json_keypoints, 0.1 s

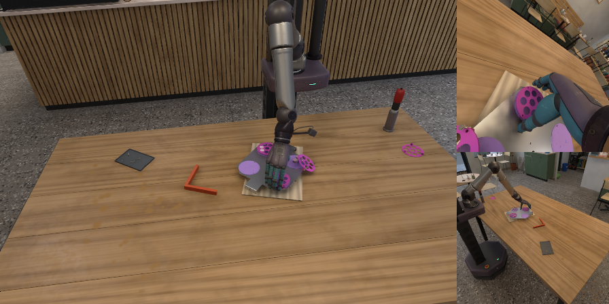R 599 -156 43, 2 -2 -100, 91 -41 3, 96, tips 15 -10 124, 21 101 126, 4 104 125, -13 104 121, -27 100 104. Base. Camera 1454 -401 877, -78 5 -62, 10 99 -4
{"arm": {"points": [597.0, -152.9, 163.0, 546.3, -132.0, 41.5, 652.3, -179.1, 44.6], "thumb": [15.3, -9.8, 123.6], "index": [21.2, 101.1, 125.7], "middle": [3.6, 103.6, 125.4], "ring": [-12.5, 103.8, 121.3], "little": [-27.3, 100.2, 104.5]}, "base": [0.0, 0.0, 0.000]}

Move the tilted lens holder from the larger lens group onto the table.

{"arm": {"points": [597.2, -152.2, 166.3, 546.5, -131.3, 44.8, 652.5, -178.5, 47.9], "thumb": [15.4, -9.6, 124.3], "index": [21.2, 102.4, 125.6], "middle": [3.6, 103.8, 125.3], "ring": [-12.4, 103.5, 121.2], "little": [-27.7, 102.3, 103.3]}, "base": [0.0, 0.1, 0.000]}
